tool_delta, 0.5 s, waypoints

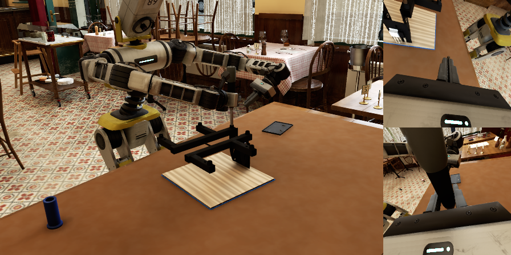R 140 418 1352, 48 25 84, 87 0 -50, 29. L 215 507 1540, -76 59 -28, -43 -13 89, 2. Base. Camera 690, -2 37 93, 100 4 0

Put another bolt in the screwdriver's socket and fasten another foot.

R495500500500499500471 L518496508499509498498 B500500500
